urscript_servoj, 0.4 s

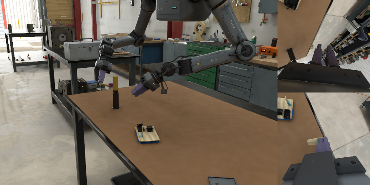R joints -4 33 -16 107 -49 -26 1, 431 -148 222, 42 57 -71, 91 -25 33, 2. L joints -31 23 -19 118 -11 -27 -41, 346 108 208, 66 -45 -61, 75 27 61, 17. Torso joints 628. Base. Camera 944 1218 594, -47 -84 -29, -87 49 1
servoj([-0.0784, 0.5841, -0.2814, 1.8625, -0.8537, -0.4528, 0.0253]) # right
rq_move(249) # right
servoj([-0.5394, 0.4040, -0.3370, 2.0592, -0.1895, -0.4791, -0.7221]) # left
rq_move(210) # left
set_torso([0.628])
set_base([0.000, 0.000, 0.0000])

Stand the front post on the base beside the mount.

servoj([-0.1701, 0.4033, -0.2543, 1.9163, -0.7957, -0.3243, 0.1739]) # right
rq_move(254) # right
servoj([-0.6180, 0.2784, -0.2771, 2.0899, -0.2445, -0.3306, -0.3060]) # left
set_base([0.000, 0.000, 0.0001])
